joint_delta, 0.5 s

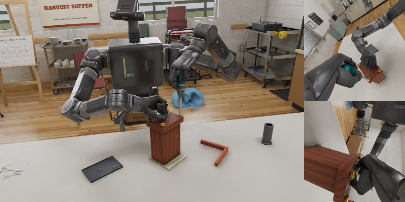R joints 62 18 -49 87 107 -72 -124, 473 86 198, 37 79 -50, -91 42 0, 0, tips 18 37 106, 18 56 108, 6 43 74, -10 40 66, -21 39 59. L joints 82 41 -41 102 93 -92 -4, 463 141 331, 1 -5 -100, -46 89 -4, 18, tips 25 -34 123, 23 -65 125, 7 -68 125, -10 -43 56, -22 -41 51. Torso joints 245. Base. Camera 1332 -71 654, -91 10 -40, 13 99 -5

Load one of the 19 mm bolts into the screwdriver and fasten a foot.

R497499498497498499496500t501499501i500501500m500500500l500500500 L500500500500496501496485t485477490i499512496m499513495r500500500l501501500 B500500500
